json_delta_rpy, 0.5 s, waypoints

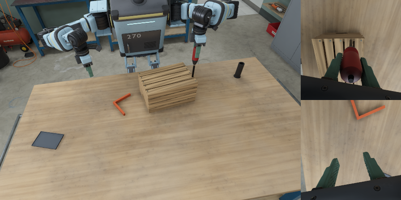R 429 -331 266, -1 0 -100, 94 35 -1, 52. L 464 262 326, 0 -1 -100, 100 -7 0, 37. Base. Camera 1332 -90 931, -68 7 -73, 15 99 -4

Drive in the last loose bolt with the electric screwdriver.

{"right": {"position": {"x": 0.2, "y": 0.2, "z": 0.0}}, "left": {"position": {"x": 4.1, "y": -47.9, "z": 37.3}, "rotation": {"roll": 0.2, "pitch": 0.2, "yaw": -0.1}, "grip": 0.00}, "base": {"forward": 0.0, "left": 0.2, "turn_left": 0.0}}
